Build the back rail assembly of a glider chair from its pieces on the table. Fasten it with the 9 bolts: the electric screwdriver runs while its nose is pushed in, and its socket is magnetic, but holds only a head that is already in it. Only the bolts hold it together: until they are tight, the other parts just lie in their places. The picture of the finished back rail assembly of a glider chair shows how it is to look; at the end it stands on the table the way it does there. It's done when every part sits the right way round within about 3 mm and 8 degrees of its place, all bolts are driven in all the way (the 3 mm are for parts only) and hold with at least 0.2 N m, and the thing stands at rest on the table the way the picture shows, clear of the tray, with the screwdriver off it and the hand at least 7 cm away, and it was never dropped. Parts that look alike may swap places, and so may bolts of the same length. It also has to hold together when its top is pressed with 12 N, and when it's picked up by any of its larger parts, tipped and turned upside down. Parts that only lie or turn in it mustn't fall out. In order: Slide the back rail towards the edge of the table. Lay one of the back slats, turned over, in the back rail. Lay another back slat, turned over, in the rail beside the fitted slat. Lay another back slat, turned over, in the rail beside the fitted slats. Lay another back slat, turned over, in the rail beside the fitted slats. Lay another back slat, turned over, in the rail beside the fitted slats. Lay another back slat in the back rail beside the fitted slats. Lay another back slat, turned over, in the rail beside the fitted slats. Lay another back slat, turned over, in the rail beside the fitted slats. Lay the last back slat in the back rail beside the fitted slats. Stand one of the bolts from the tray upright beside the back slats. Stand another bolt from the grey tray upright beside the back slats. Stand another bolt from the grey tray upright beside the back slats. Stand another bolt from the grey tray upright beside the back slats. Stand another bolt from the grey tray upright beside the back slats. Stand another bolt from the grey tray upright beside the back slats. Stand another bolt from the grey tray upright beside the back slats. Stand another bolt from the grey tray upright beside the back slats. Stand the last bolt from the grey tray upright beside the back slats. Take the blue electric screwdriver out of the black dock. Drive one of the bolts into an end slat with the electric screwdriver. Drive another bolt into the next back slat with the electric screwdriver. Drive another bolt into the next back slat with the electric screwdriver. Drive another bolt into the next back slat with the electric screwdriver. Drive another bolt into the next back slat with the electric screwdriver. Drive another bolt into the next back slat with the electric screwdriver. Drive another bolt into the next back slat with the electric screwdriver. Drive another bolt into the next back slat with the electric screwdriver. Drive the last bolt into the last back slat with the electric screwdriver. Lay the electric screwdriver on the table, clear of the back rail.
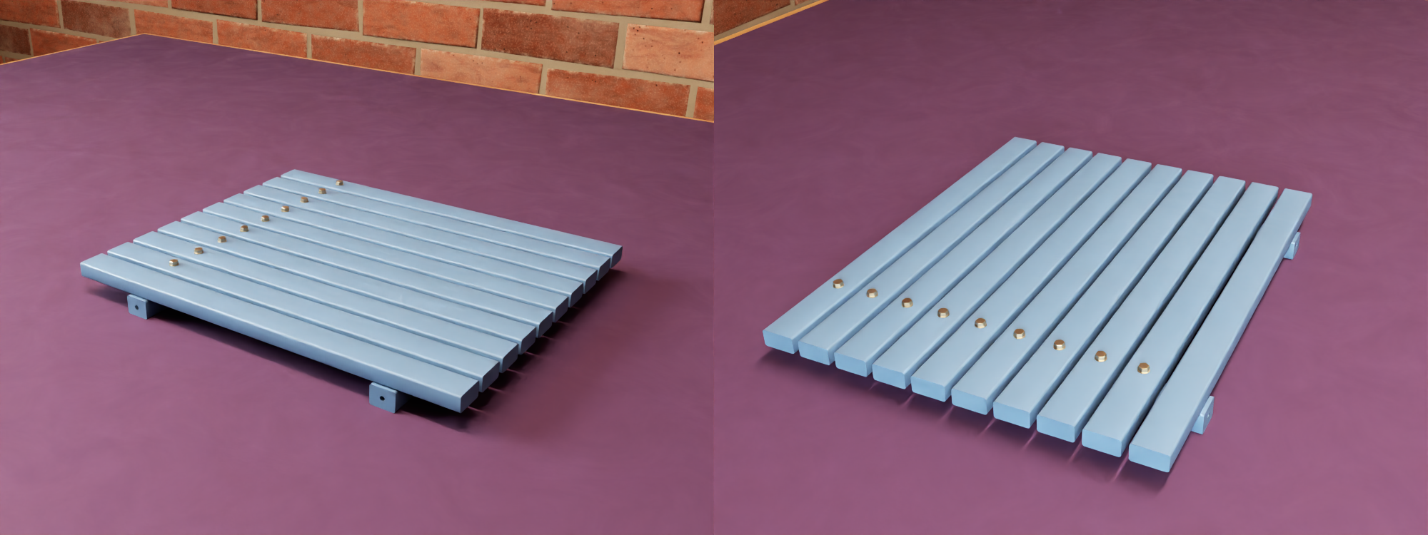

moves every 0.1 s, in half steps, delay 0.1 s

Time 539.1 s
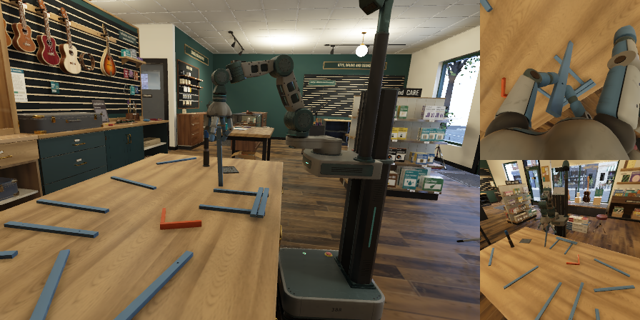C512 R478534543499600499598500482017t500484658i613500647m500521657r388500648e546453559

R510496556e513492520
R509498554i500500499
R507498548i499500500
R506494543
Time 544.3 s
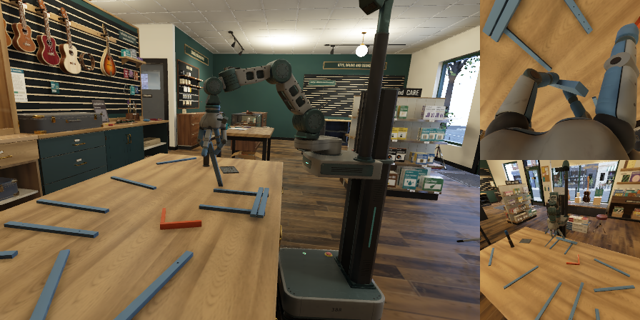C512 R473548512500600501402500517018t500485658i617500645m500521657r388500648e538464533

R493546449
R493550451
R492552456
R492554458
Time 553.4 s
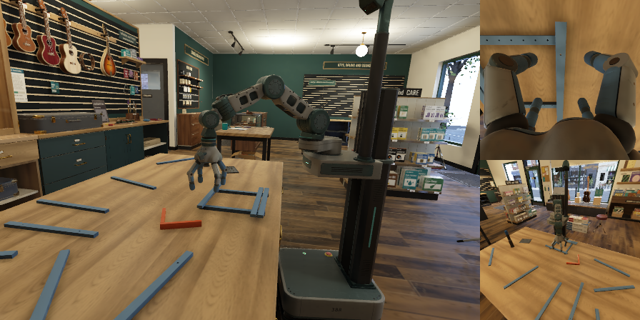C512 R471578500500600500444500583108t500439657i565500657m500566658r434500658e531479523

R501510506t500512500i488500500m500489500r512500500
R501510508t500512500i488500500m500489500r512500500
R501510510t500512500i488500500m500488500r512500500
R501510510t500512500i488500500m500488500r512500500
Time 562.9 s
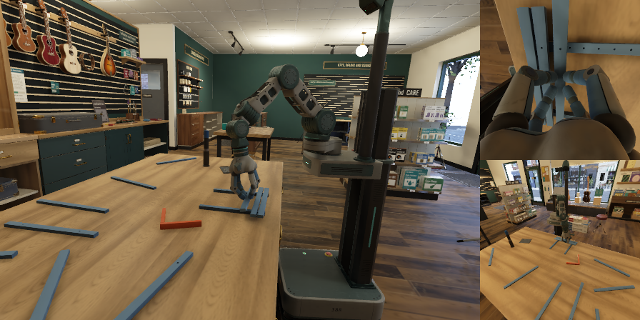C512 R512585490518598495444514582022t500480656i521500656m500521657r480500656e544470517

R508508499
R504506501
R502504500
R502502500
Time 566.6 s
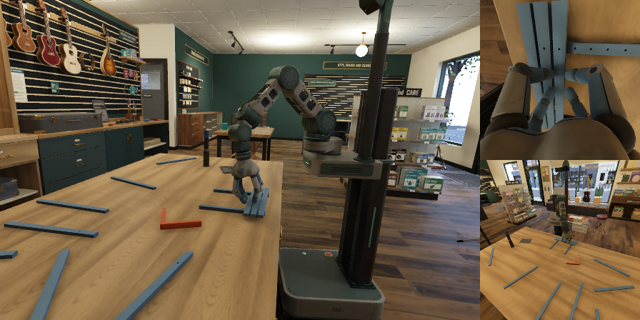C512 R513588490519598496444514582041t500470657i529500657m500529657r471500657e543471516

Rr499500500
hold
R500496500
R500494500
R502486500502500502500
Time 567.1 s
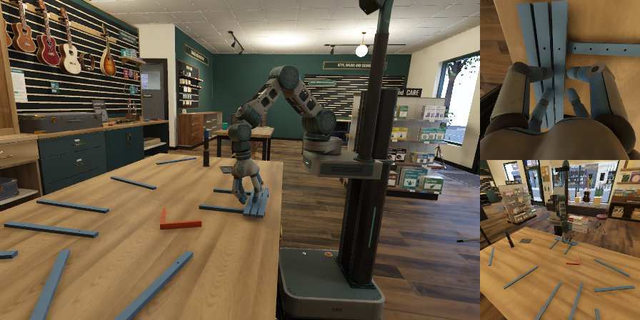C512 R513587490519598496444514582042t500470657i531500658m500531657r469500657e544470516

R502478498501500504500t500496501i504500500m500504501r496500500
R501464494503500510500t500493501i507500500m500507501r493500500e537478493
R497454492504502515500t500494500m500506500
R500450486505500519500
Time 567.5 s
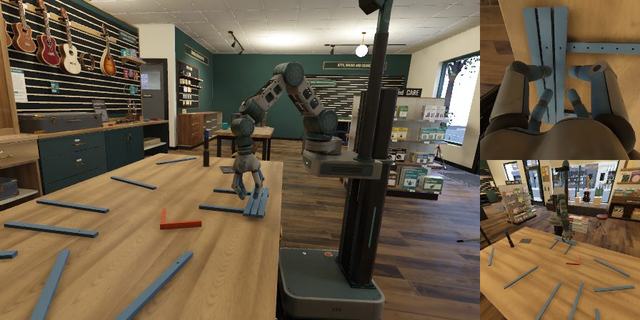C512 R513580488512599497444509582054t500464658i536500658m500536658r464500657e551465515

R498454488505500519500
R499466490504500515500
R501480494503500508500
R501490496
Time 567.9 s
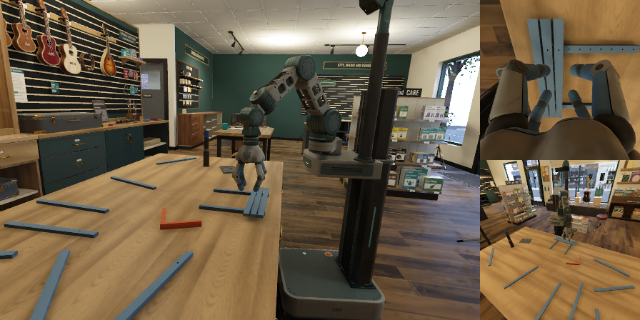C512 R513573486501600500443501582056t500463657i538500658m500537657r463500657e559461514

hold
hold
hold
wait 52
R496500501500502502500
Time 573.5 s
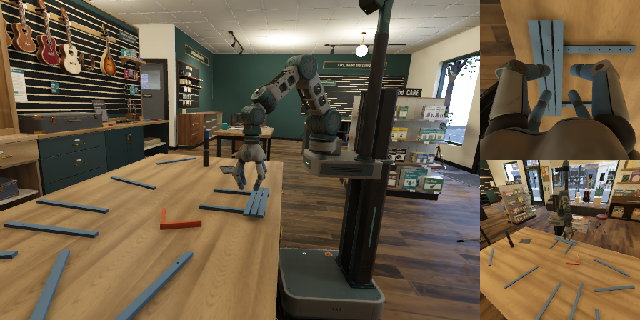C512 R513572486501600500443500582056t500463657i538500658m500537657r463500657e560460514

R489500507501506504500
R476500511501510506500
R455500518501518510500
R436502527500526516500
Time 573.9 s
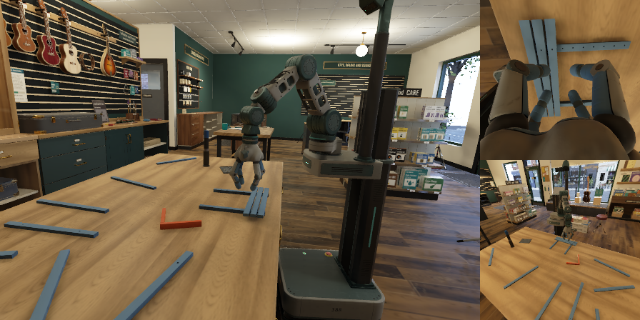C512 R507572488496600501450497587056t500463657i538500658m500537657r463500657e558461515

R420504535501534520500
R412504538499538522500
R407502541497538524500
R407500543497536524500
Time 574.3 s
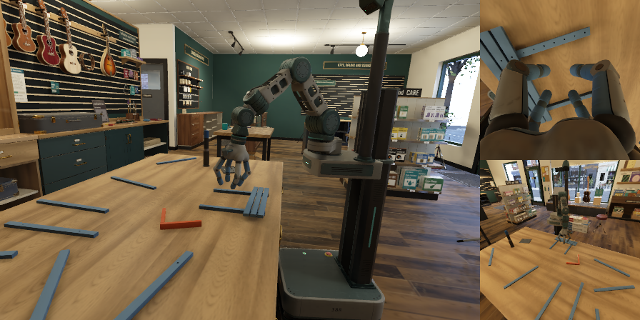C512 R489573496481598503476492597056t500463657i538500658m500537657r463500657e552464517

R407500541495536523500
R408502540492538525500
R408502540492538525500
R405502541490536527500
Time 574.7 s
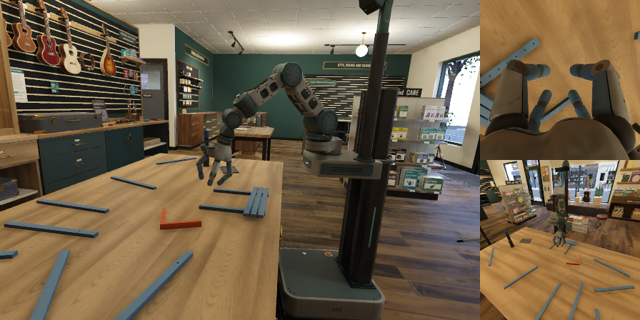C512 R468573505466594506504495600056t500463657i538500658m500537657r462500657e545469519

R403502543488534527500
R405502545486534526500
R407502541486534526500
R409502542484532526500
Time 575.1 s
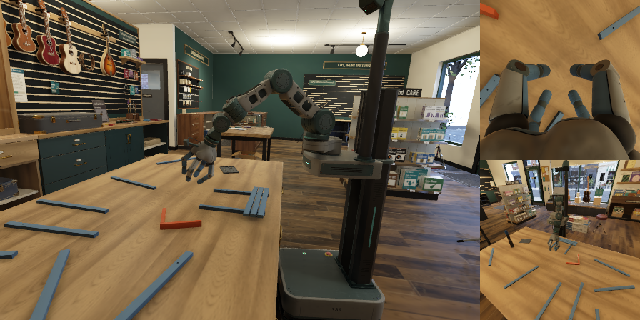C512 R448574515452587509530507595056t500463657i538500658m500537657r462500657e536475522

R410504540482532528500
R409506542482532528500
R410506538480530527500
R408506538480528527500
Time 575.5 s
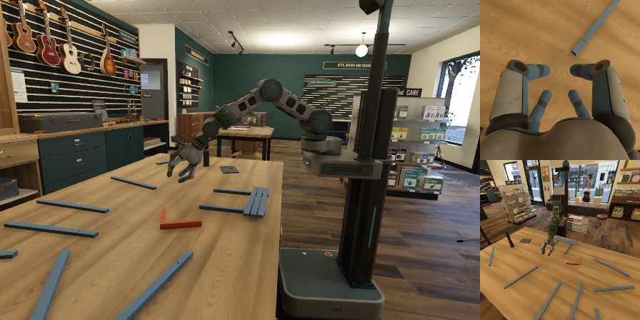C512 R428575523438578511548527584056t500463657i538500658m500537657r462500657e528485526

R404504537478528527500
R406504533478526527500
R421506531480520525500
R440506526483514520500
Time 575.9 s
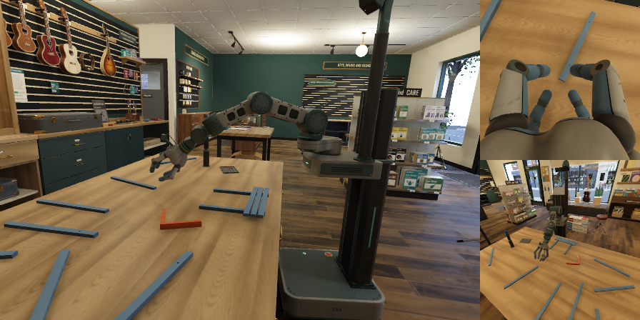C512 R409576531427567513556548568056t500463657i538500658m500537657r462500657e519499531

R461504517488510512500
R479502507495506507500
R492500501
R498500502500500502500
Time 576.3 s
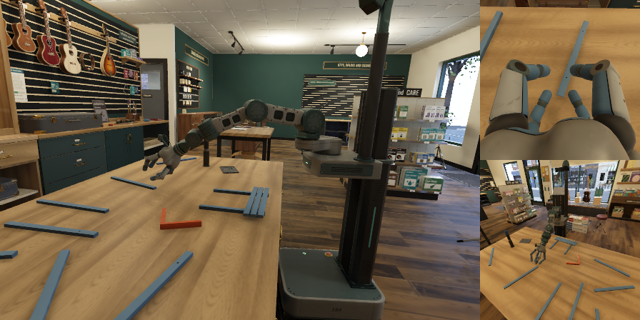C512 R403576533424563513556554562056t500463657i538500658m500537657r462500657e517504533

hold
hold
hold
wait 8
R498502500
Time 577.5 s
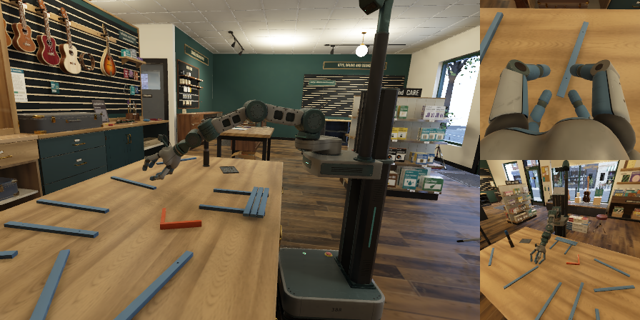C512 R403576534424563513556555562056t500463657i538500658m500537657r462500657e517504533

R495508503
R489516509
R480524513
R478530513
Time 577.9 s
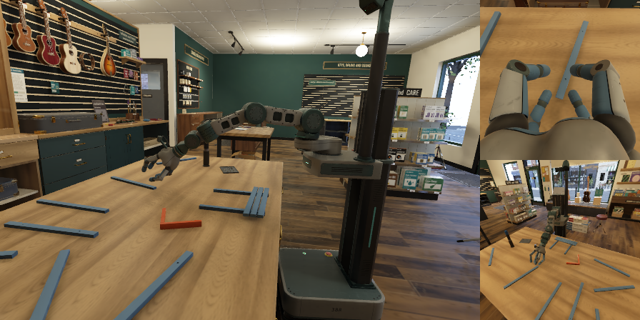C512 R400579535424563513556555562056t500463657i538500658m500537657r462500657e515509535

R480532511
R485530506
R491526505
R497522504
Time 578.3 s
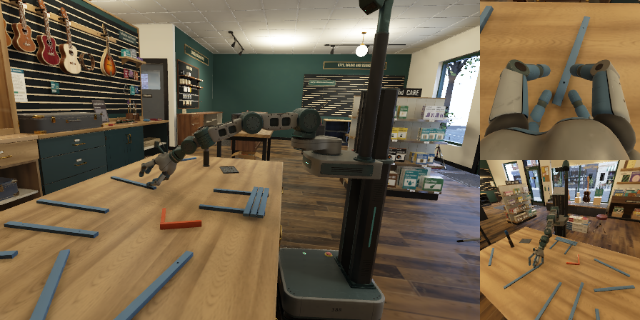C512 R397586537424563513556554562056t500463657i538500658m500537657r462500657e513519538

R500520502
R498516500
R500512502
R500504500
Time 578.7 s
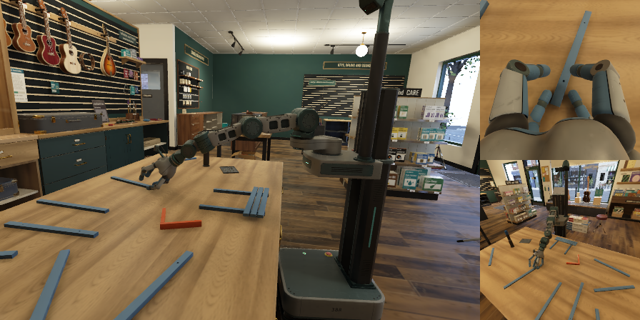C512 R397589537424563513556555562056t500463657i538500658m500537657r463500657e513523539

hold
hold
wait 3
R500502500t500503500i495500499m500498500r503500500
R500504500t500512500i487500499m500489500r511500500
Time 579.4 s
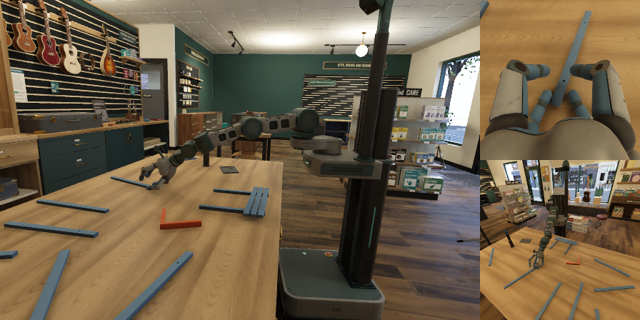C512 R397589537424563513556555562054t500463657i537500658m500537657r464500657e513523539

R500506500r511500500
R500504500t500512500i488500500m500489500r511500500
R498504500t500505500i496500500m500491500r505500500
R498504500t500505500i496500500m500502500r506500500
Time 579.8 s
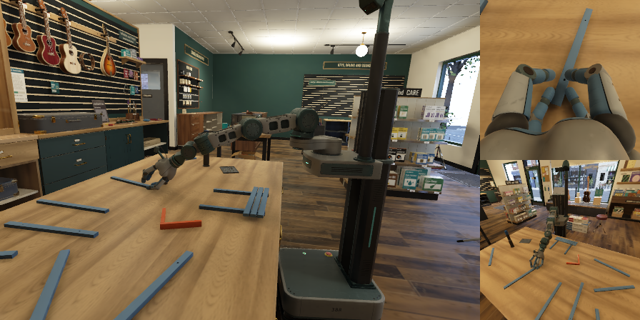C512 R397590537424563513556555562031t500477657i524500657m500527658r473500658e513525539

R500506500i496500500r507500499
R500506500500498500500t500502499i496500499m500494498r506500498
R502506500t500504497i493500496m500488496r511500495
Rt500507496i489500494m500483494r516500492
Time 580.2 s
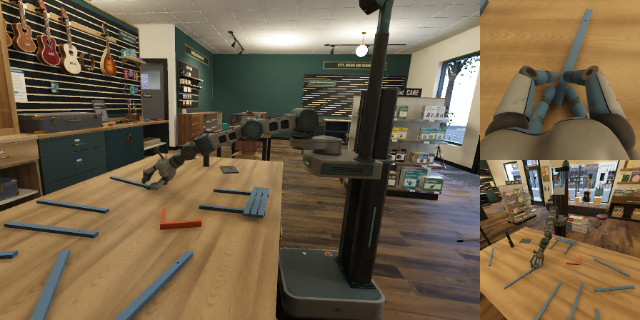C512 R397591537423563513555555563027t500481656i519500656m500527657r475500658e513525539

Rt500507497i489500495m500482493r516500492
Rt500504498i493500497m500483493
hold
Ri499500499
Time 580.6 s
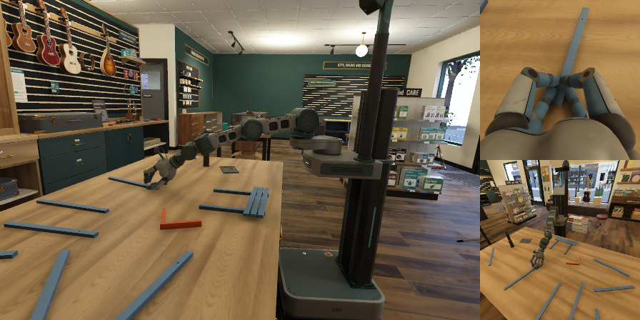C512 R397591537423563513555555563020t500487653i510500652m500526657r476500658e513524539

hold
hold
R506504501
R514504504
R531502510e512450486
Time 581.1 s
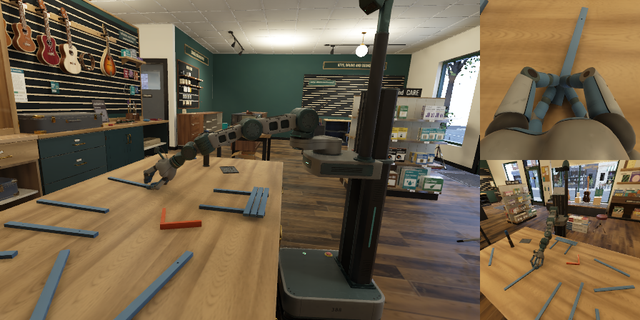C512 R397591537423563513555555563020t500487653i510500651m500525657r476500657e513521539

R550502517
R566502521
R573502526
R577502527
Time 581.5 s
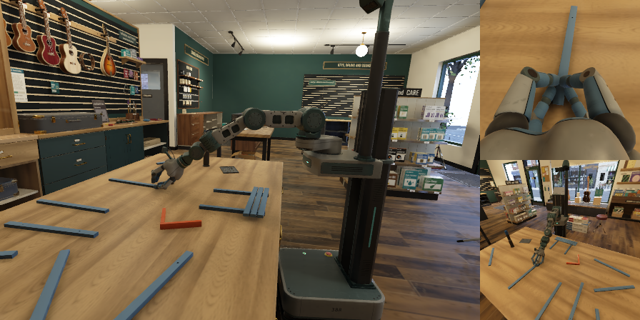C512 R408591541423563512555555563019t500487653i510500651m500524657r476500657e518507536

R579502527
R581504528
R581504530
R582506532t500501500i498500500m500486494r516500493
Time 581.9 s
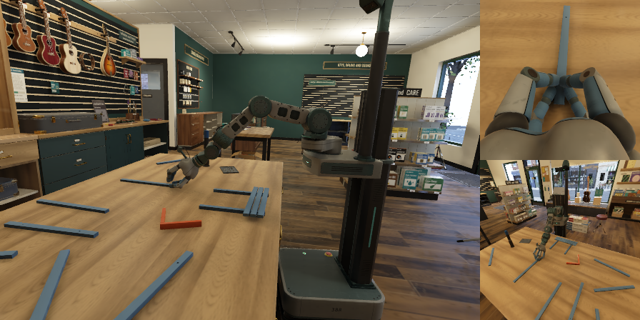C512 R425591546423562512555555563017t500487653i510500651m500522656r476500657e524495538

R582508532
R581508530i498500499
R579508527
R581508530
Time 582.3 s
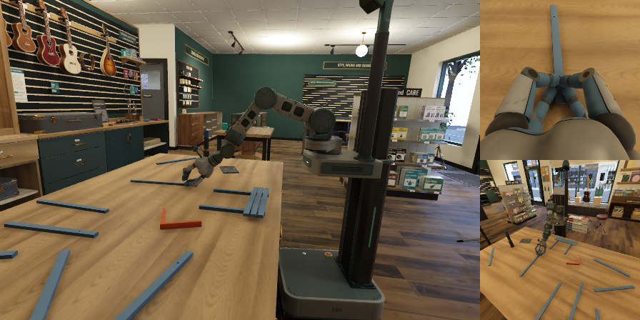C512 R442590553423562512554555563014t500487653i510500652m500520656r477500657e530487541

R581508530
R585508528
R587508528e526482530
R585508530
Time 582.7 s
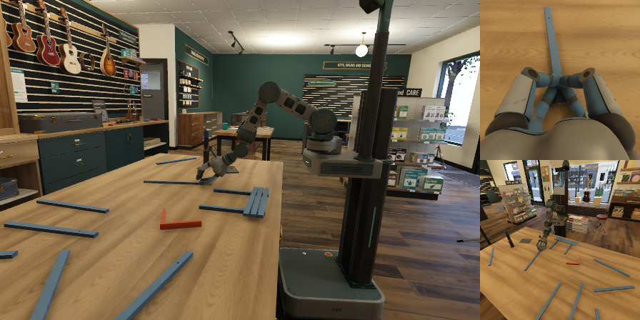C512 R459590558423562512554555563013t500487653i510500652m500519656r477500657e535482547

R582508532
R577508529
R569508526
R552508519
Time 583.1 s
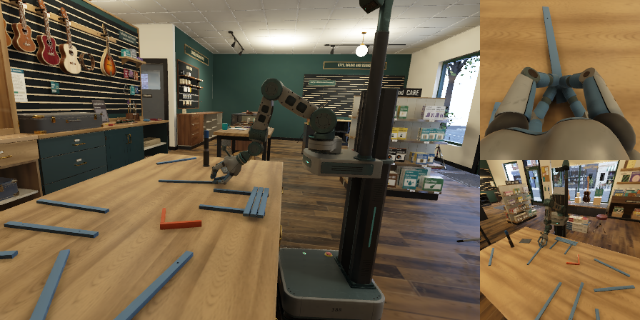C512 R475590564423562513555555563013t500487653i510500652m500519656r477500657e539479556

R531508512
R515508506
hold
hold
